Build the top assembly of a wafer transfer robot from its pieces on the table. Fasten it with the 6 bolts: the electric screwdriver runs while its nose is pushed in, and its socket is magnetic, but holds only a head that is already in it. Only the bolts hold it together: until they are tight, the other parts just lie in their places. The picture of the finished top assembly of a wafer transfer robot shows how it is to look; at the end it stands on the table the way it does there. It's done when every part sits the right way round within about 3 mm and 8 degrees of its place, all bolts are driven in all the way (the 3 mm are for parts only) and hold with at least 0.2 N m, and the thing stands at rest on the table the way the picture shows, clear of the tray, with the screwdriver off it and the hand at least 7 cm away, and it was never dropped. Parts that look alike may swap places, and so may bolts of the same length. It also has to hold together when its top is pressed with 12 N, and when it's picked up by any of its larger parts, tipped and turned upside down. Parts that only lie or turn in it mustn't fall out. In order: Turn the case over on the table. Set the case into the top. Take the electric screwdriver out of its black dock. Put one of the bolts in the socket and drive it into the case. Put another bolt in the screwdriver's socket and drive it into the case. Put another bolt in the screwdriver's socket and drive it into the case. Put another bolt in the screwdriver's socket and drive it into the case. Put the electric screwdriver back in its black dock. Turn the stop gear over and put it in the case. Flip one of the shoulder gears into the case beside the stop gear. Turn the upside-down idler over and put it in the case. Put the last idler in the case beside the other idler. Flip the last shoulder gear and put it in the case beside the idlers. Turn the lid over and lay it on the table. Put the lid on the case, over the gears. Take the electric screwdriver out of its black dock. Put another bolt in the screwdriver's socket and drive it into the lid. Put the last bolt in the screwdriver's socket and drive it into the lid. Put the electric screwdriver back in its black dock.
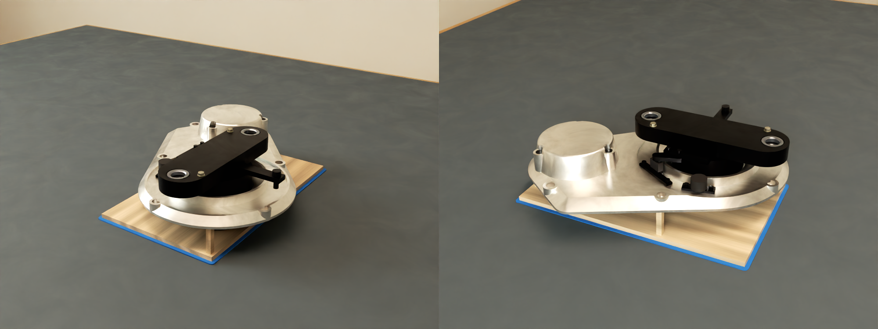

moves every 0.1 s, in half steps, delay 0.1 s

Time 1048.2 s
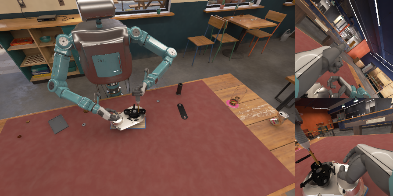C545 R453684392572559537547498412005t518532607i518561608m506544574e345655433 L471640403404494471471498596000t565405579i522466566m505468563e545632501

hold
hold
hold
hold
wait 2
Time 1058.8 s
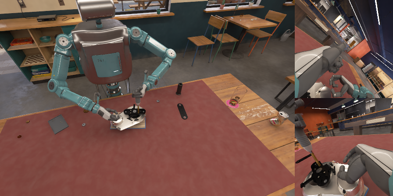C545 R453684392572559537547497412005t518532607i518561608m506544574e345656433 L471644402404495471471499596000t565405579i522466566m505468563e544634500

hold
hold
L500508500
hold
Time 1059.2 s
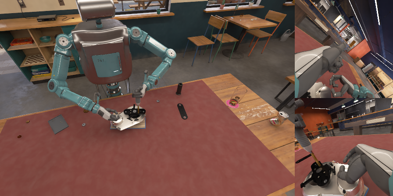C545 R453684392572559537547497412005t518532607i518561608m506544574e345656433 L471644402404495471471499596000t565405579i522466566m505468563e544634500

L500508500
hold
R492498497498498502500
R477492492496498504500
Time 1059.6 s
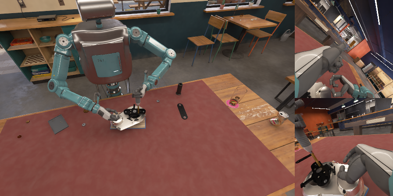C545 R453684392572559537547497412005t518532607i518561608m506544574e345656433 L471644402404495471471499596000t565405579i522466566m505468563e544634500

R455486488491496507500 L500508500
R435482484485494511500e445466489
R421478485479492514500
R411476486477490516500 L502508500
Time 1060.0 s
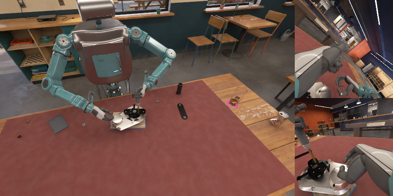C545 R442681389567566534550493414005t518532607i518561608m506544574e338651432 L471644402404495471471499596000t565405579i522466566m505468563e544634500

R405478488474488518500
R401480488474488520500
R401484490474488520500 L500508500
R402484492474488518500
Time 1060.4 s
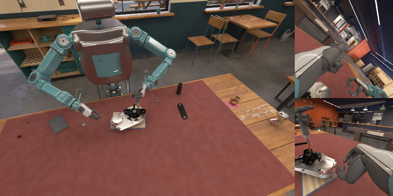C545 R421677386555580524559484420005t518532607i518561608m506544574e322641433 L471644402404495471471499596000t565405579i522466566m505468563e544634500

R404486494474488518500 L500508502500500502500m500496493
R402486496474488518500
R404488496476490518500
R414490497479490516500
